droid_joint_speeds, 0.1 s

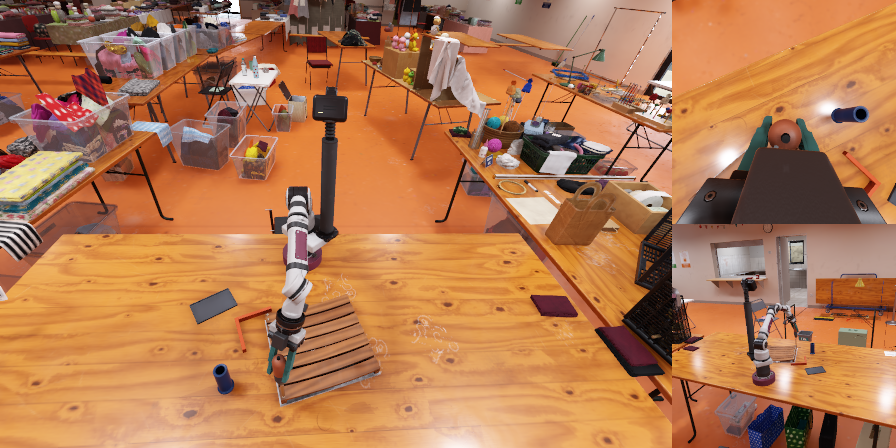R joints -46 46 63 -32 59 23, 454 393 190, 40 11 -91, 26 -97 0, 34. Camera 667 728 979, -61 -50 -62, -66 75 5

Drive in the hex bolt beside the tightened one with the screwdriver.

[-0.01, 0.00, -0.02, -0.01, 0.03, 0.00, 1.00]
